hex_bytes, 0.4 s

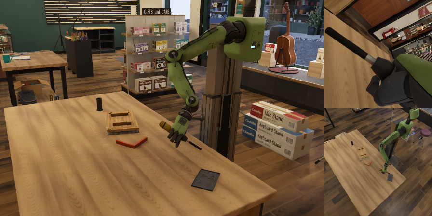R 53 606 1164, -46 89 -5, -19 -15 -97, 0, tips 35 65 102, 20 39 66, 5 37 66, -10 35 60. Base. Camera 750, 0 34 94, 100 -1 0

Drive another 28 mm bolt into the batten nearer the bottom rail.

89F7C7956800800800FFF800800800800800800800800800800800800800800800
